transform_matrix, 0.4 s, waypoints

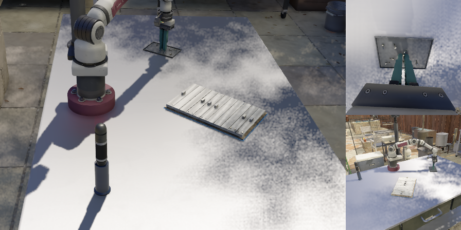R 307 445 15, 0 0 -100, -81 58 0, 6. Camera 69 -1439 925, 13 82 -56, 99 -12 7
matrix: -0.582 -0.813 -0.003 0.307 -0.813 0.582 0.003 0.445 -0.001 0.004 -1.000 0.015; gripper: 0.006

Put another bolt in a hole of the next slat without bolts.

matrix: -0.582 -0.813 -0.002 0.307 -0.813 0.582 0.003 0.446 -0.001 0.003 -1.000 0.015; gripper: 0.021
